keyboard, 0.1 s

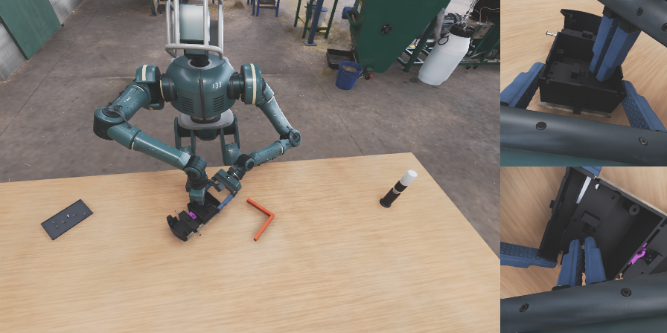R -143 816 515, 0 100 0, -5 0 -100, 6. L -103 816 526, -63 31 -71, -75 0 67, 93. Base. Camera 863, 5 75 65, 100 -6 0

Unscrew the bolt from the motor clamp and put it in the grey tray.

R> q3 x6 L> x10
